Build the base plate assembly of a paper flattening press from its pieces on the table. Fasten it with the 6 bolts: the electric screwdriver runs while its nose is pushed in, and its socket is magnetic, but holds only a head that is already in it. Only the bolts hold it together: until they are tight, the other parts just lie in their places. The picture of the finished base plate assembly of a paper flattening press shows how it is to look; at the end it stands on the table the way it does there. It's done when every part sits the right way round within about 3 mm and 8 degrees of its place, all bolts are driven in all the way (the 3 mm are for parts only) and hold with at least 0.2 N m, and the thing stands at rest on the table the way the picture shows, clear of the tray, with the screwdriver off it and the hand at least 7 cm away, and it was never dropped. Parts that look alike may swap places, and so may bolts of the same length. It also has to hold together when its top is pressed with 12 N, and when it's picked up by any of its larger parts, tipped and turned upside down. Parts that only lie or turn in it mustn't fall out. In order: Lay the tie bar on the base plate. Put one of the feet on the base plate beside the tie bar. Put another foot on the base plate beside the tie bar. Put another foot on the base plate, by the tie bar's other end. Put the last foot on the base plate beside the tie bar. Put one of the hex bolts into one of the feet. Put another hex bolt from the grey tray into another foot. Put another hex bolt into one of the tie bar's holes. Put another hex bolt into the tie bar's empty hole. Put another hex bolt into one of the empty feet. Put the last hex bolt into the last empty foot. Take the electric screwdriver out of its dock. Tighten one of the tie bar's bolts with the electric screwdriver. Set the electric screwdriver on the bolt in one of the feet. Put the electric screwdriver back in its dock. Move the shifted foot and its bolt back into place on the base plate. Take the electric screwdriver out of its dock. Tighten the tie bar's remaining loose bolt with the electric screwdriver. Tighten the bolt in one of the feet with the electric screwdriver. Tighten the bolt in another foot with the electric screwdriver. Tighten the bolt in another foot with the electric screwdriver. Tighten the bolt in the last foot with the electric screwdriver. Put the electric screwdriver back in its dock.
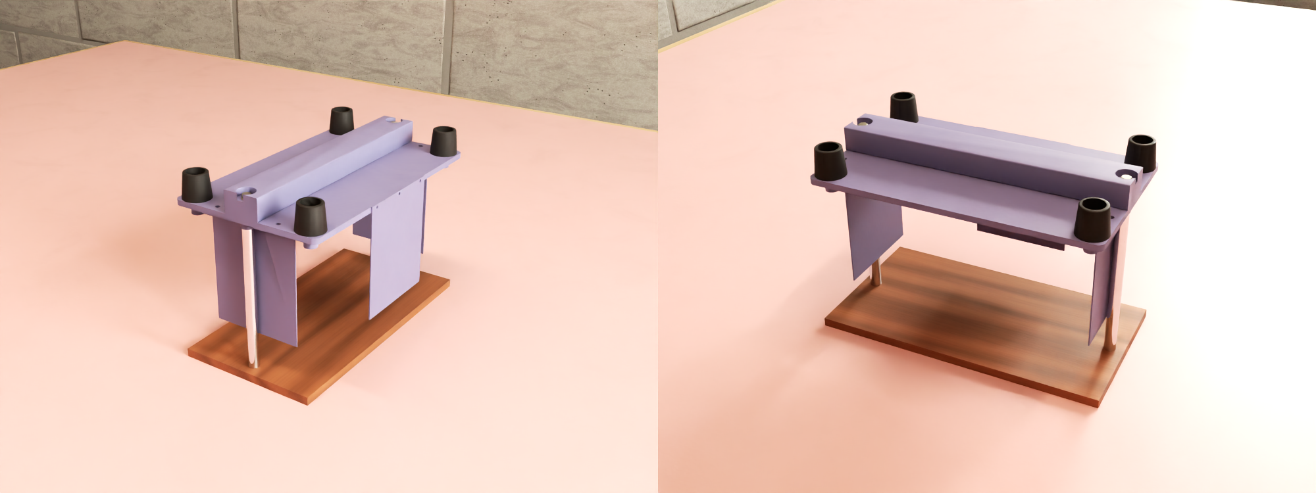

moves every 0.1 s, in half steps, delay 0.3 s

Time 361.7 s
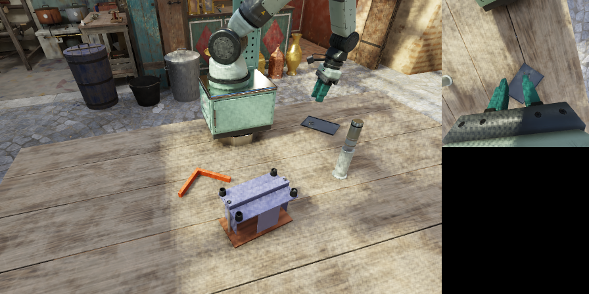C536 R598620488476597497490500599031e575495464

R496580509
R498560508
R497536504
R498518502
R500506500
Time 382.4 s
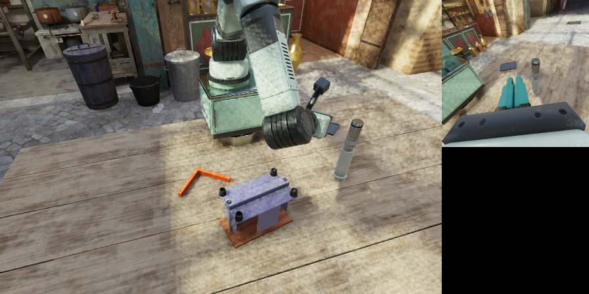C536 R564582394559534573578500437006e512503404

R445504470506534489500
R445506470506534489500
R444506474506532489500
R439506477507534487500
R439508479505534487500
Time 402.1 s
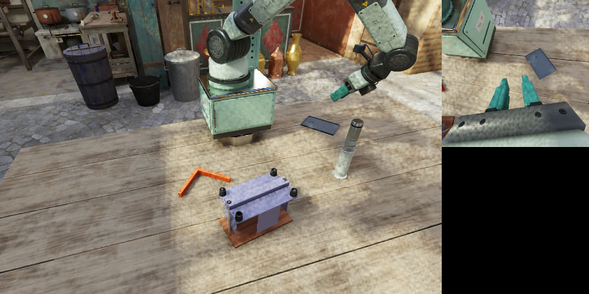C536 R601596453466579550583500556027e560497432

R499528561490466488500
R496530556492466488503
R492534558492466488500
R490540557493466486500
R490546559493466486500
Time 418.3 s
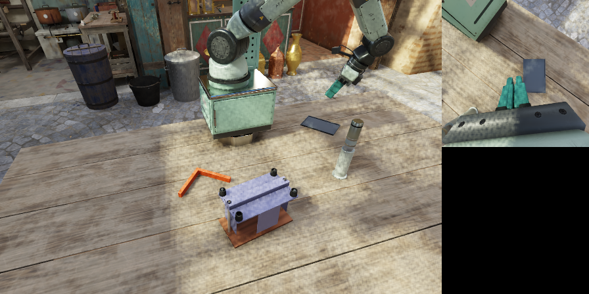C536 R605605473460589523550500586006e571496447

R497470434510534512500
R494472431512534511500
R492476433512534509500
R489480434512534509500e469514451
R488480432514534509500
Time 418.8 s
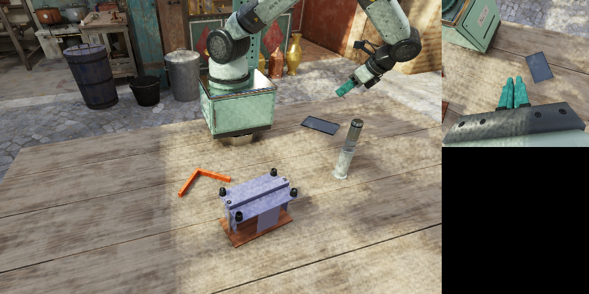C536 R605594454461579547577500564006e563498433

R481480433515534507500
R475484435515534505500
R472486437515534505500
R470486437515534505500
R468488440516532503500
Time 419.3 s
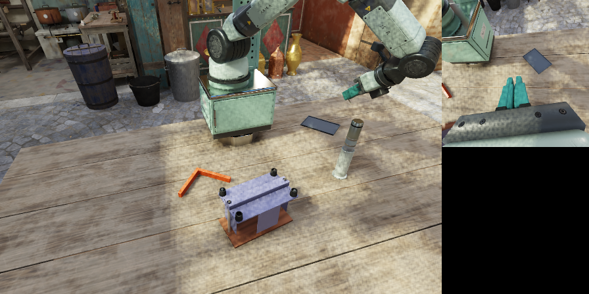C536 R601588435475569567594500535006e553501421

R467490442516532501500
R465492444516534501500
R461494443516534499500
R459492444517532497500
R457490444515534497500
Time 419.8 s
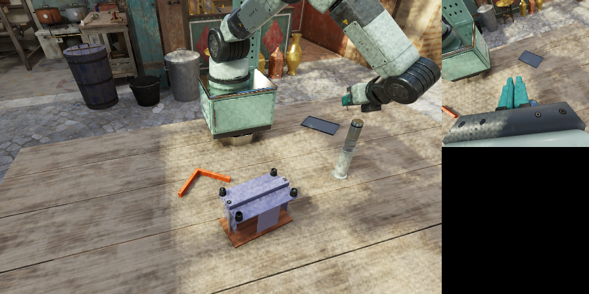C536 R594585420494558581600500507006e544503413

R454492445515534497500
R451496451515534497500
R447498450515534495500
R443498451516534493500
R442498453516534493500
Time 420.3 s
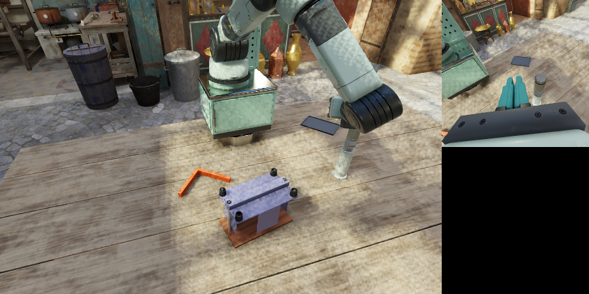C536 R581582403525544586596500472006e526506404

R440502455514534493500
R442504457512532490500
R440502457513534488500
R439504461513534488500
R434508462512534490500
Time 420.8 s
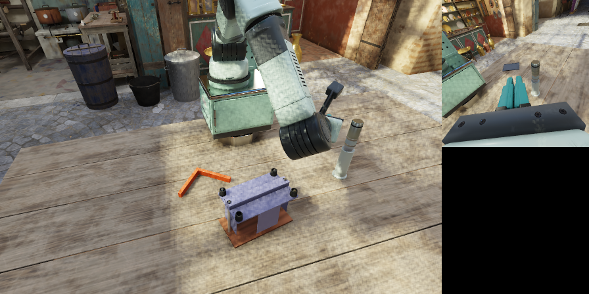C536 R567582391552531579583500445006e512509400

R431512461511534488500
R434512462509532488500
R435514458509534488500
R436516454509534486500
R431520449507534485500
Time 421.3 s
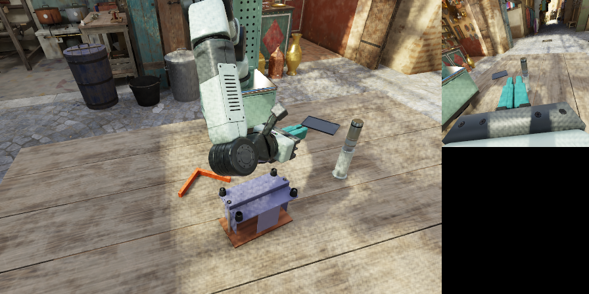C536 R547584379580514558559500419006e490515399

R433522449505534485500
R429528450505534485500
R424534451505534485500
R427544456503532486500
R434554462501528488500
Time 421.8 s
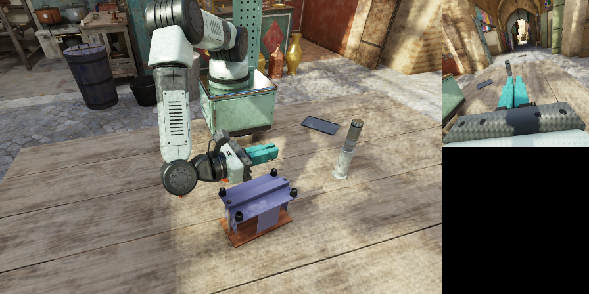C536 R528589366595499530530500404006e473528399

R447560469500522490500
R463558480502516492500
R478548489501510494500
R491530494
R499514496500502500500
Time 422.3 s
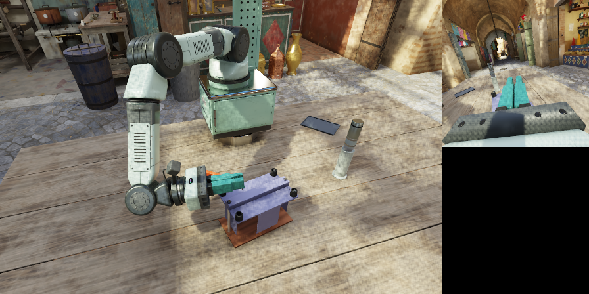C536 R512602356599488506506500400006e463544400

hold
R500500500
hold
hold
hold
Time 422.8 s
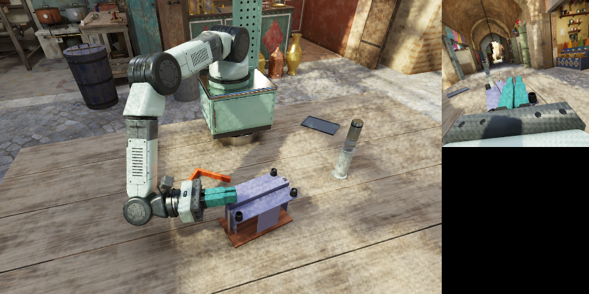C536 R509609354599485501501501400006e461552400

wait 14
R500500498
R501500496
R501500494
R502502490
R502502488
R502500490
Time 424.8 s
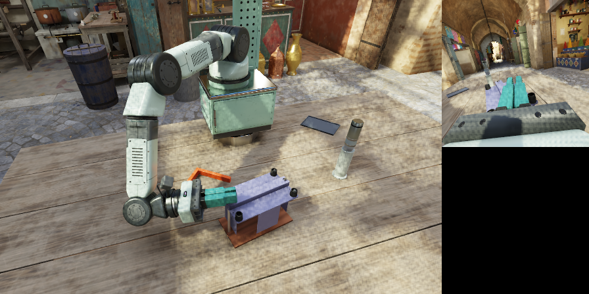C536 R509609353599485501501501400006e461552400

R502500490
R502500490
R502500490
R502500490
R502500490
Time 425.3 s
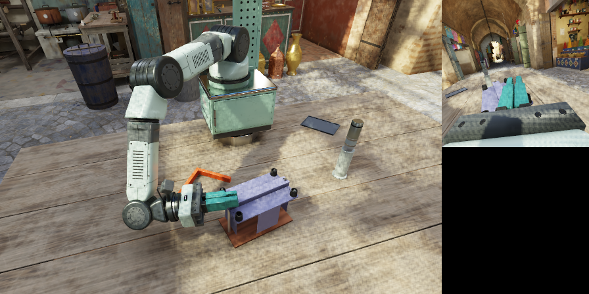C536 R509609350599485501501500400006e462554399

R500502490
R500502490
R502500490
R502504492
R501508496
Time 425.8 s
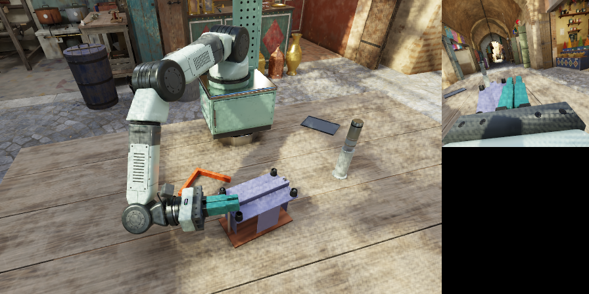C536 R510610347599485501501501400006e463557399

R500508500
R500510500
R500510500
R500508500
R500506500
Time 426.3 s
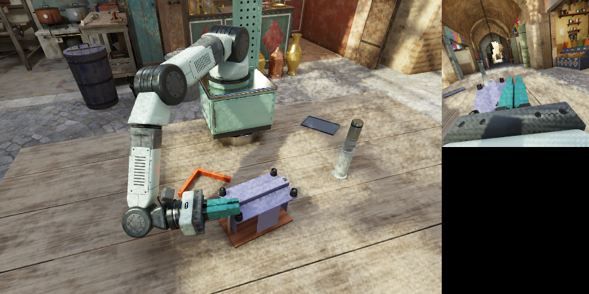C536 R510611346599485501501501400006e464559399

R502504500
R502504500
R500504500
hold
hold
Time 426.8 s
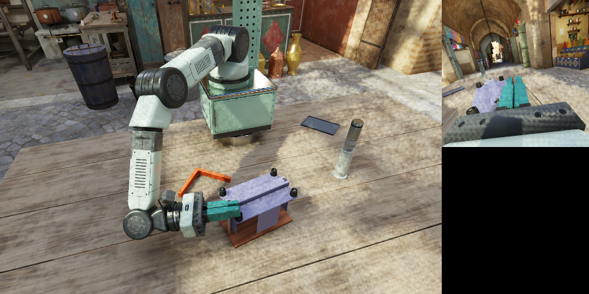C536 R510613346599485501501501400006e464560399

R500502500
hold
R500502500
hold
hold
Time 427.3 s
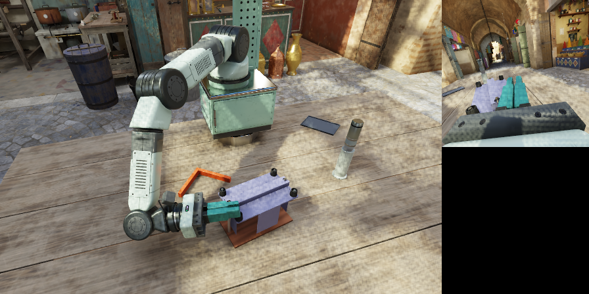C536 R510614346599485501501501400006e464561399

hold
Re476508515
hold
hold
R500504500
R500506500
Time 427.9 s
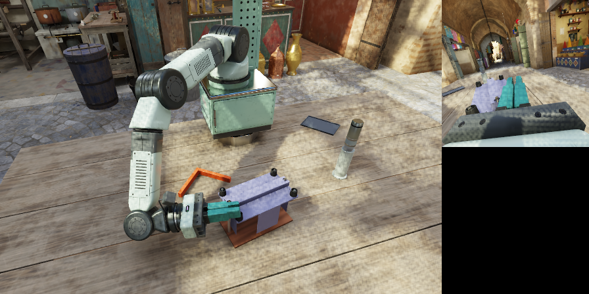C536 R510614346599485501501501400006e462562400

R500506500
hold
hold
hold
R500504500
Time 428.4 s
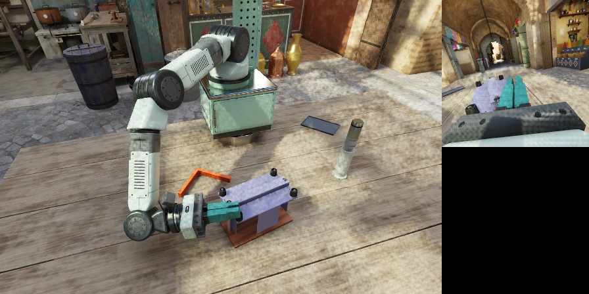C536 R510614346599485501501500400006e461563400

hold
hold
hold
hold
hold
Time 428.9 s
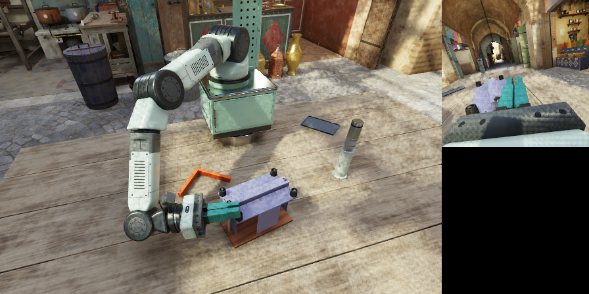C536 R510614346599485501501500400006e461563400

R500504500500500502515
R500504500500500502504
hold
hold
hold
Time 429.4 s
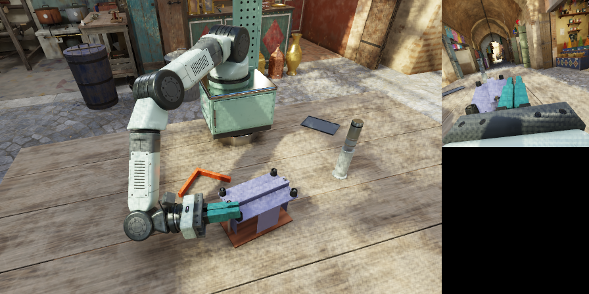C536 R510614346599485501501500400006e461563400

hold
hold
hold
hold
hold
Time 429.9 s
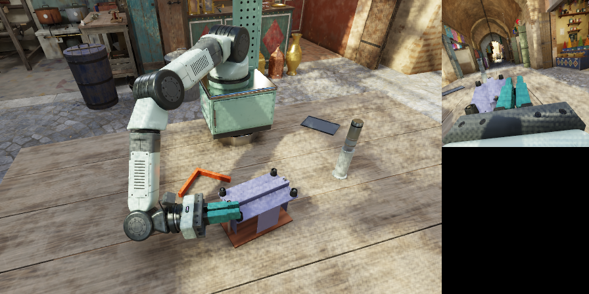C536 R510614346599485501501500400010e461563400

hold
hold
hold
hold
hold
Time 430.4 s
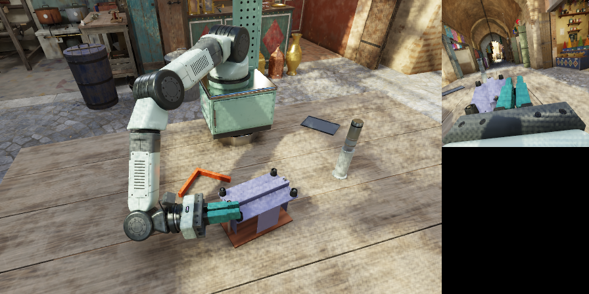C536 R510614346599485501501500400010e461563400

hold
hold
hold
hold
hold
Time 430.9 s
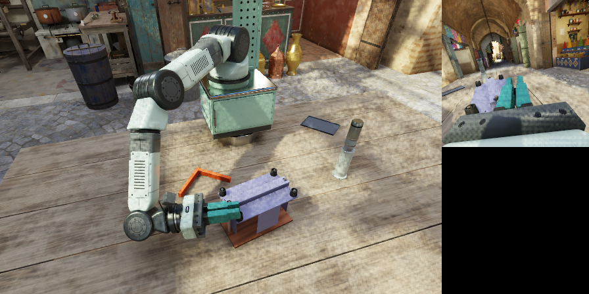C536 R510614346599485501501500400010e461563400

hold
hold
hold
hold
hold
hold
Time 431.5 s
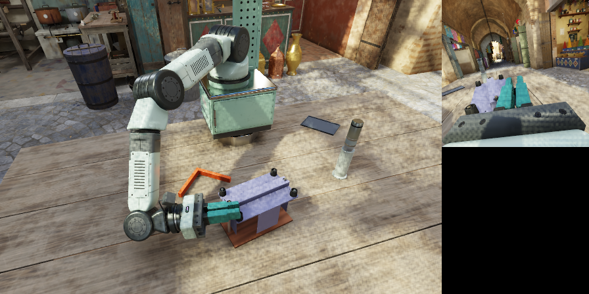C536 R510614346599485501501500400010e461563400

hold
hold
hold
hold
hold
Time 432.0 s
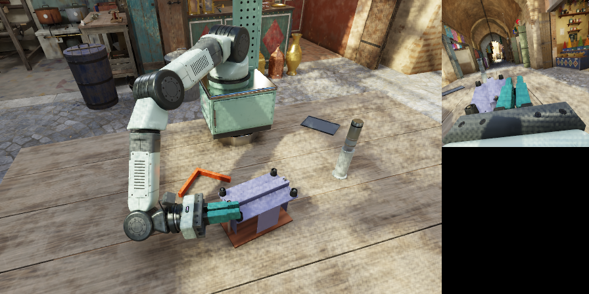C536 R510614346599485501501500400010e461563400

hold
hold
hold
hold
hold
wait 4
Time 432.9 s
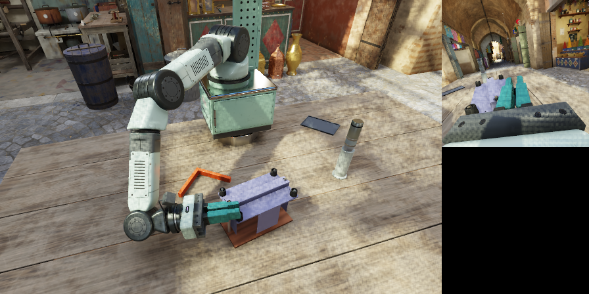C536 R510614346599485501501500400010e461563400

hold
hold
hold
hold
hold
hold
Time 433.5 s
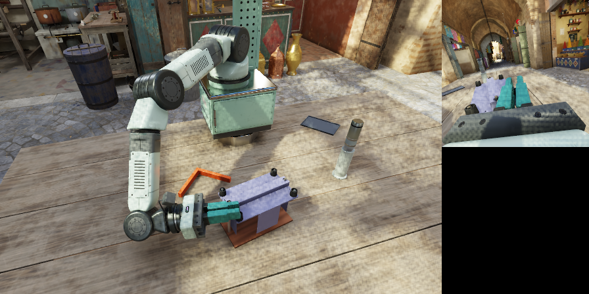C536 R510614346599485501501500400010e461563400

hold
hold
hold
hold
R500502500
R500494502
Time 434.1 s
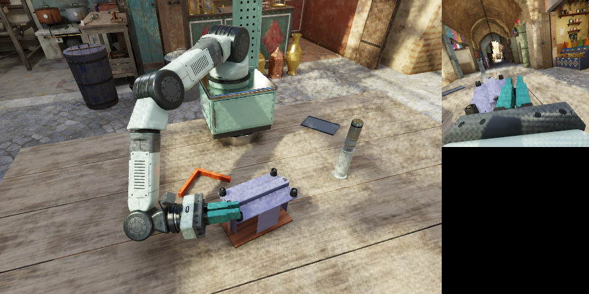C536 R510614346599485501501500400010e461563400

R505480503499498504504
R519464508498496508500
R534452515499492512500
R547452518500486518500
R561454521499482524504
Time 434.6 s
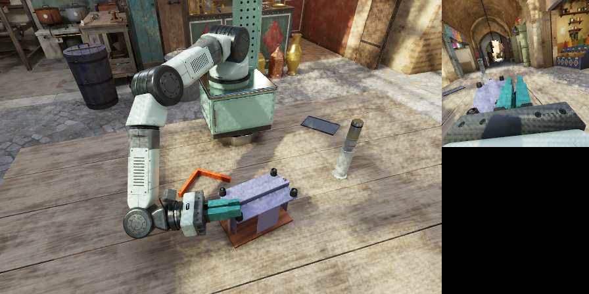C536 R512610347599488503503500400014e461556400

R566460526496480528500
R565470530494480529503
R563472532494478529500
R560476533494478529504
R563478532492480529500
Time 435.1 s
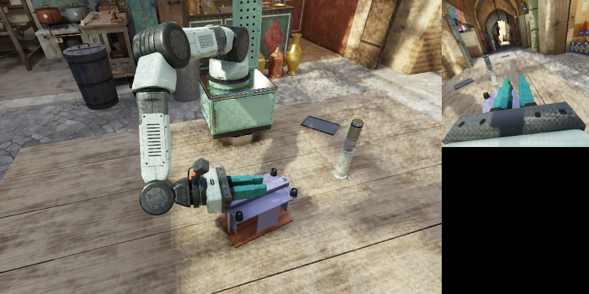C536 R526599353598508517517500401021e468537398

R563480532492480527503e555436510
R564478534490478529500
R559480533488480528503
R558482535488480526500
R556484536486480526504
